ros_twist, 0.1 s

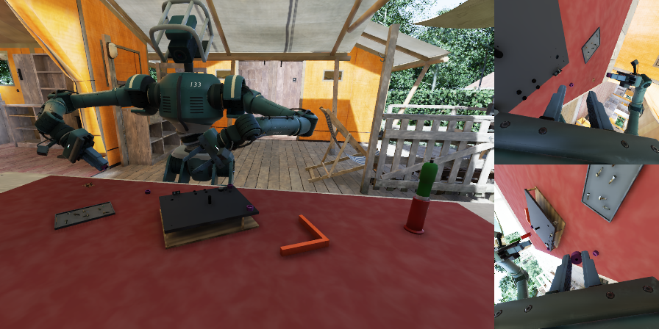R 401 -181 134, 2 78 -63, -15 -62 -77, 18. L 422 142 160, 0 -82 -57, 0 -57 82, 35. Base. Camera 1063 391 370, -95 -11 -30, -13 99 2

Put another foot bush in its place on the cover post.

right_twist: {linear: {x: -0.019, y: 0.205, z: 0.091}, angular: {x: 0.98, y: -0.20, z: 0.11}}
right_gripper: {position: 0.012}
left_twist: {linear: {x: -0.067, y: -0.200, z: 0.069}, angular: {x: -1.07, y: 0.03, z: -0.01}}
left_gripper: {position: 0.035}
cmd_vel: {linear: {x: 0.000, y: 0.000}, angular: {z: 0.00}}
